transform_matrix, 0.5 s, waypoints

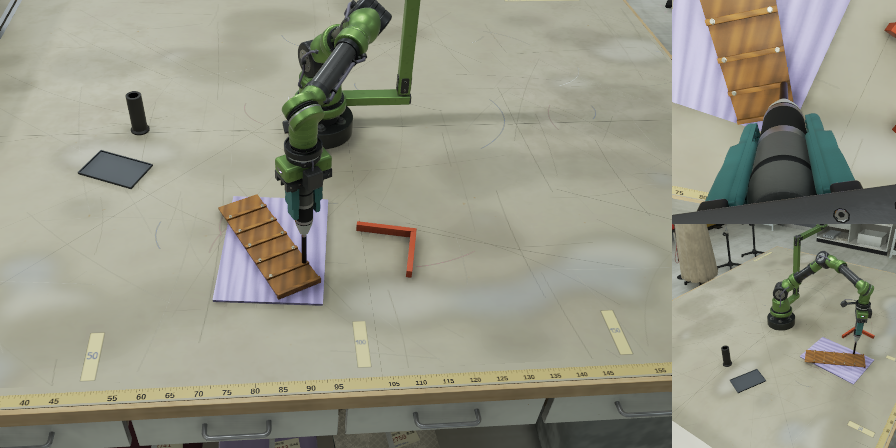R 496 -61 175, 0 0 -100, -44 90 0, 36. Camera 1506 -97 1079, -73 7 -68, 8 100 2
matrix: -0.899 -0.438 0.003 0.496 -0.438 0.899 0.001 -0.061 -0.004 -0.001 -1.000 0.175; gripper: 0.036

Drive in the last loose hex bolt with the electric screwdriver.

matrix: -0.899 -0.437 0.003 0.495 -0.437 0.900 0.002 -0.061 -0.004 0.001 -1.000 0.172; gripper: 0.000
